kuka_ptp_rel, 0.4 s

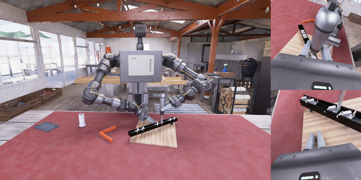R joints 52 25 -110 113 1 -32 -126, 350 64 21, 21 79 -58, 97 -26 0, 11. L joints 46 45 -54 111 -55 14 -132, 440 97 168, -7 -88 -47, -100 8 0, 35. Torso joints 742. Base. Camera 1359 -188 527, -96 11 -24, 11 99 0

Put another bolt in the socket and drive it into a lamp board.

R: PTP_REL {A1 -0.03, A2 0.00, A3 -0.01, A4 0.10, A5 0.05, A6 -0.12, A7 -0.08}
L: PTP_REL {A1 0.74, A2 0.30, A3 0.55, A4 1.22, A5 -0.37, A6 0.03, A7 1.61}
L: GRIP(0.5)
